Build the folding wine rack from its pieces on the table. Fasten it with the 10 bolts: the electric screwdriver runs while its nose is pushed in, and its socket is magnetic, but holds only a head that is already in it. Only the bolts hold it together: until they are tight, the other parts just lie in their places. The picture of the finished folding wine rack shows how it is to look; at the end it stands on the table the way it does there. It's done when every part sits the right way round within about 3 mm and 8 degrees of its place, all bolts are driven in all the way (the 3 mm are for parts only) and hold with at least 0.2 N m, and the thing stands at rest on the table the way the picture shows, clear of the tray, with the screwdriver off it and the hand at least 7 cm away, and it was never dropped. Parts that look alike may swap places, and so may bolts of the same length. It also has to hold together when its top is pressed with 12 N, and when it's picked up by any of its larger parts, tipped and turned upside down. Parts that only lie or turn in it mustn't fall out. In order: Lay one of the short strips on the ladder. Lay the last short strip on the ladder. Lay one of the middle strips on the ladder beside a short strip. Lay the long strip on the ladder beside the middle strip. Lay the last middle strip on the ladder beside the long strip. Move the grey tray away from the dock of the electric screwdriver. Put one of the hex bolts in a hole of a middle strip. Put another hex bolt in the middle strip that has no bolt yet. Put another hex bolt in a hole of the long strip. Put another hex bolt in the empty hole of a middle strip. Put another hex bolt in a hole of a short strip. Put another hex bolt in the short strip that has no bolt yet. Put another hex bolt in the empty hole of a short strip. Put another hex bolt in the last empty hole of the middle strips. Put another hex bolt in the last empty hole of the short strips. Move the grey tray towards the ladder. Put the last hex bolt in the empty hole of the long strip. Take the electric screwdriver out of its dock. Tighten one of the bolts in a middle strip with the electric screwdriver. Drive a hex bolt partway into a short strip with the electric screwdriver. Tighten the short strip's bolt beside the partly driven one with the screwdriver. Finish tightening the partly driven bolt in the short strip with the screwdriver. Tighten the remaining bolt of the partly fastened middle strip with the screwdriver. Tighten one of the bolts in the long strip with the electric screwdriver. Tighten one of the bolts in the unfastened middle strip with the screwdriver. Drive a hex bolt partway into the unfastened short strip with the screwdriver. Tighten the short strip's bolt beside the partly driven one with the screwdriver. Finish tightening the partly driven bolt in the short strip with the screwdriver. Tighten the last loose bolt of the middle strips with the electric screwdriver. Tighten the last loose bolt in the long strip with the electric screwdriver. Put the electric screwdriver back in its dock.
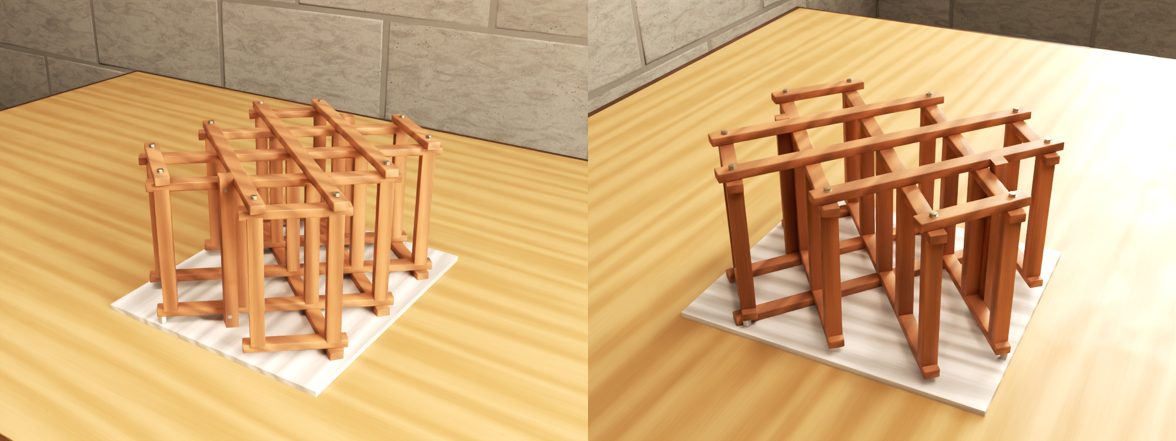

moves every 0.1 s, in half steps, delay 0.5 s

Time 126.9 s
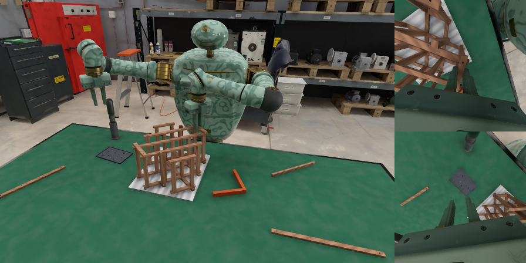C528 R395593483499600500582501557025e381564549 L502616477500600500583500556013e567572448

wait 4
L503498501500500500514
L503498501500500500513
hold
L500500500
hold
hold
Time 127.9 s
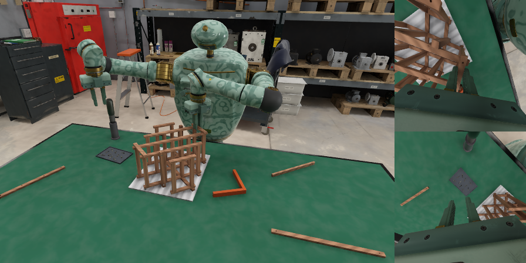C528 R395593483499600500582501557025e381564549 L502616477500600500583500556024e567572448

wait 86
L501498502
L501488502
L502476499
L509456489500496500500e513470500
L521440476498492501500
L540442463500484500500
